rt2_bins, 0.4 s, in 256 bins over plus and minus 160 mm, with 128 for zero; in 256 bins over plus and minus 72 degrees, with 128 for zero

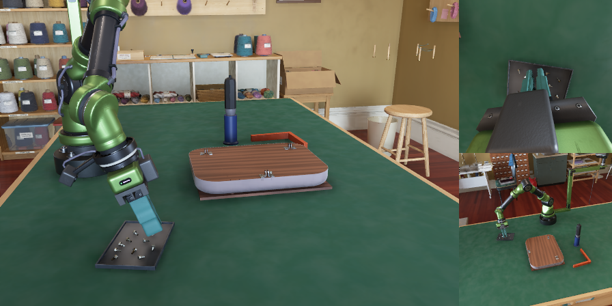R 168 -427 37, 33 3 -94, 8 -100 0, 10. Camera 200 -1078 375, 15 94 -32, 99 -16 -1

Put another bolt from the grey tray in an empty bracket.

0 128 128 121 128 128 128 228
